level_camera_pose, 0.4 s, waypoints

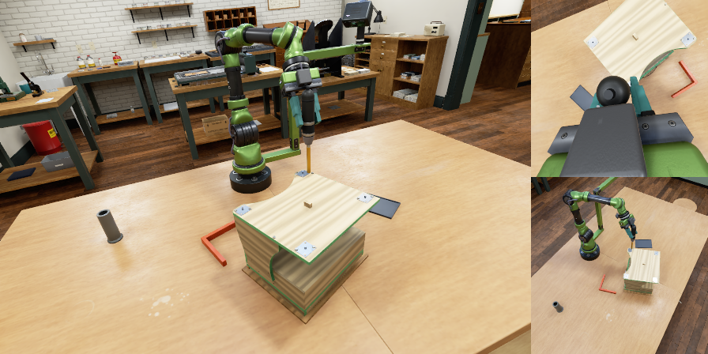R 87 238 679, 13 84 -53, -97 2 -22, 36. Camera 1350, -4 50 86, 100 9 0
R522559420513584447403502478036

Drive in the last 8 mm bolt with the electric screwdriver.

R522560420513584448403501478026
